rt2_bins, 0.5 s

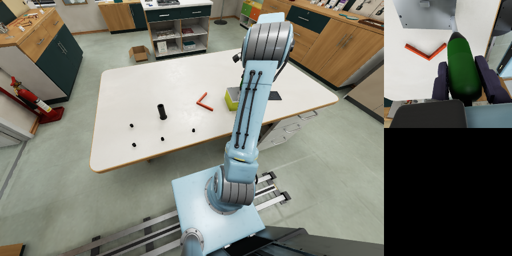R 521 -291 1009, -1 17 -98, -100 -9 -1, 36. Base. Camera 9 163 1407, 55 -17 -81, -30 -95 0

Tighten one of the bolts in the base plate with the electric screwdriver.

0 128 129 128 128 128 128 161 128 128 128
